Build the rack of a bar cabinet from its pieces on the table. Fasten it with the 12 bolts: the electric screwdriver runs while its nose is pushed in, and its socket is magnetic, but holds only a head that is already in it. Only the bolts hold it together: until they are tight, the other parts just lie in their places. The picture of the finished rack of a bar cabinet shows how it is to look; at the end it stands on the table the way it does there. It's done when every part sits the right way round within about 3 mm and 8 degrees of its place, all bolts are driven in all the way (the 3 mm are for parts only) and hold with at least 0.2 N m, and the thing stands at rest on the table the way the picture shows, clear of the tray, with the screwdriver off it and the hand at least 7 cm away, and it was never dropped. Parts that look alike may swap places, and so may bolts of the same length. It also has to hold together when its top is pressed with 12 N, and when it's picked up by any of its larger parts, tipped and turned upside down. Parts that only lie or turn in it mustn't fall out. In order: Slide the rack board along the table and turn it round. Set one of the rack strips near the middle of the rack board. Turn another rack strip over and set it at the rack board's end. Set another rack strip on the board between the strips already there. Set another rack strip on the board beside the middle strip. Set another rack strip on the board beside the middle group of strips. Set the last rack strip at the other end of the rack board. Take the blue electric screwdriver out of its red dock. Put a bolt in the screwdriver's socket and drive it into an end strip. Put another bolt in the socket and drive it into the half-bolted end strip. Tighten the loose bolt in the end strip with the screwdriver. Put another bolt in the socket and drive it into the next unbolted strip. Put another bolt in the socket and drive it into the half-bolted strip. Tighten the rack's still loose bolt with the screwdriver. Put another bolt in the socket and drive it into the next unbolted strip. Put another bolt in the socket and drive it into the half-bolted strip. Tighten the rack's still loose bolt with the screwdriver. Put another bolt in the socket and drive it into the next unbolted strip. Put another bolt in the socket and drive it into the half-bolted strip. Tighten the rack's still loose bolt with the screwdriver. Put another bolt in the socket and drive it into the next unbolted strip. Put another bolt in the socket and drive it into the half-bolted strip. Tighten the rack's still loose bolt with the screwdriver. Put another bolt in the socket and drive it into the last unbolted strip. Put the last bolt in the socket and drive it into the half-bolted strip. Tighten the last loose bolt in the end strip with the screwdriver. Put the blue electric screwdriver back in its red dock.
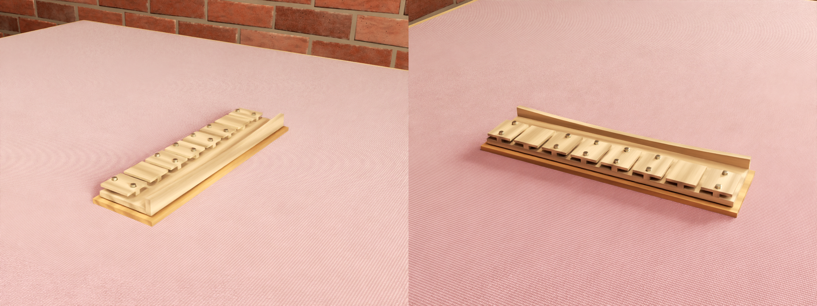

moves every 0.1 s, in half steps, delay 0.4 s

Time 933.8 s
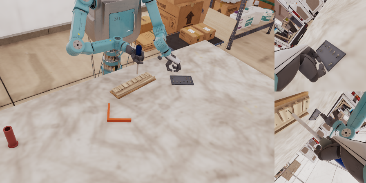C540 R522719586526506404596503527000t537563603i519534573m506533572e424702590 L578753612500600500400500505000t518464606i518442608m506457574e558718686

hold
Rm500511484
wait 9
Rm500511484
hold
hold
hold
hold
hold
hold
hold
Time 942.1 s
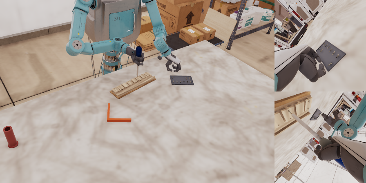C540 R522721585526506404596503527000t537563603i519534573m505533572e424702590 L578753612500600500400500505000t517464606i518442608m506457574e558718686

R497496505
hold
hold
hold
hold
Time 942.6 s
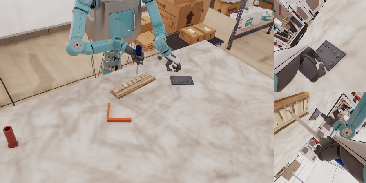C540 R521719586526506404596503527000t537563603i520534573m506533572e424702590 L578753612500600500400500505000t518464606i518442608m506457574e558718686

hold
hold
Ri502513482
hold
hold
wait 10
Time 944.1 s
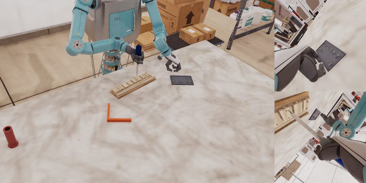C540 R521719586526506404596503527000t537563603i519534573m506533572e424702590 L578753612500600500400500505000t517464606i518442608m506457574e558718686

hold
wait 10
Rm499511484
hold
hold
Ri503512482
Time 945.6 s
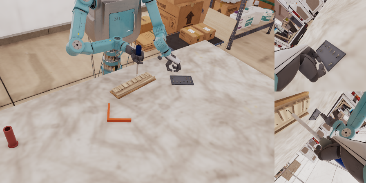C540 R521719586526506404596503527000t537563603i519534573m506533572e424702590 L578753612500600500400500505000t517464606i518442608m506457574e558718686

hold
Rm500511485
hold
hold
Rm501511484
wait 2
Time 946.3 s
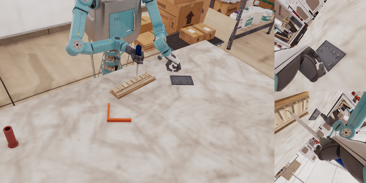C540 R521719586526506404596503527000t537563603i520534573m505533572e424702590 L578753612500600500400500505000t517464606i518442608m506457574e558718686

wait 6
Ri502512482
Rm500511485
hold
hold
hold
hold
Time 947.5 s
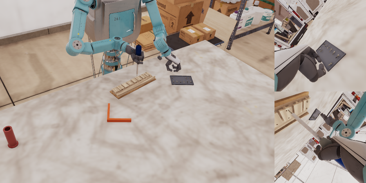C540 R521719586526506404596503527000t537563603i520534573m506533572e424702590 L578753612500600500400500505000t518464606i518442608m506457574e558718686

hold
hold
hold
Rm499511484
hold
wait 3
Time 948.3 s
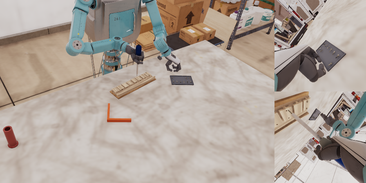C540 R521719586526506404596503527000t537563603i519534573m506533572e424702590 L578753612500600500400500505000t517464606i518442608m506457574e558718686

hold
Rm500511484
hold
hold
Rm501511485
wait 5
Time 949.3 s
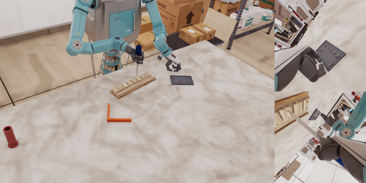C540 R521719586526506404596503527000t537563603i519534573m505533572e424702590 L578753612500600500400500505000t518464606i518442608m506457574e558718686

hold
hold
hold
hold
Rm500511484
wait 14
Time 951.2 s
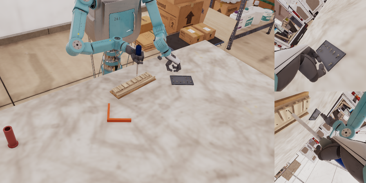C540 R521719586526506404596503527000t537563603i519534573m506533572e424702590 L578753612500600500400500505000t517464606i518442608m506457574e558718686

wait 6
R501498498
R503500495m499511484
R504500493
R503500495
R501500498
R500502500
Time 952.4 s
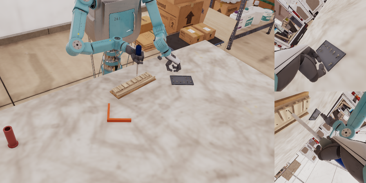C540 R521719586526506404596503527000t537563603i519534573m506533572e424702590 L578753612500600500400500505000t517464606i518442608m506457574e558718686

R500504500m500511484
hold
R499502502
R499502502
R500502500m501511485
